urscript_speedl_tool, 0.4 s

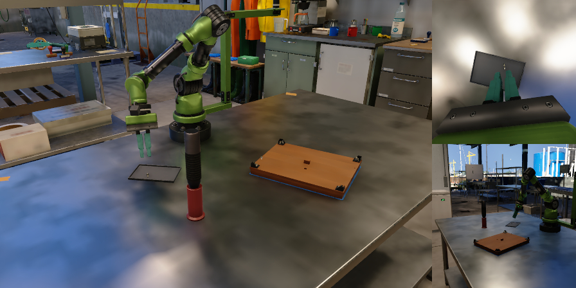R -230 462 979, 10 93 -35, -97 1 -25, 11. Camera 534, -1 40 91, 100 2 0

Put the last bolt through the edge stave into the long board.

speedl(in_tool([-0.006, 0.002, 0.017, -0.01, 0.00, -0.01]), a=5)
rq_move(225)
